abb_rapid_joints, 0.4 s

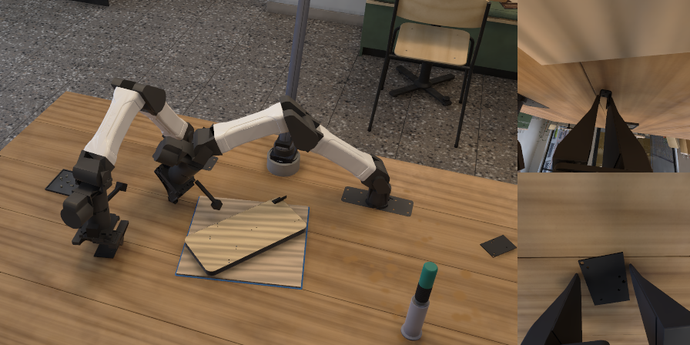R joints -5 35 83 56 88 -16, 458 -338 13, 11 3 -99, -21 98 0, 63. L joints 65 53 56 39 66 -33, 257 -244 18, -17 -61 -78, 96 -27 -1, 13. Camera 1355 363 1150, -73 -24 -64, -32 95 1
T_ROB_R: MoveAbsJ [-4.5,34.7,83.2,55.8,88.0,-16.4], vmax, fine, tool0;
T_ROB_R: g_MoveTo 63.2;
T_ROB_L: MoveAbsJ [65.3,53.0,56.1,39.2,65.8,-33.0], vmax, fine, tool0;
T_ROB_L: g_MoveTo 12.7;

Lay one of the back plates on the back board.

T_ROB_R: MoveAbsJ [-4.6,34.7,83.2,55.8,88.1,-16.6], vmax, fine, tool0;
T_ROB_R: g_MoveTo 41.0;
T_ROB_L: g_MoveTo 2.7;
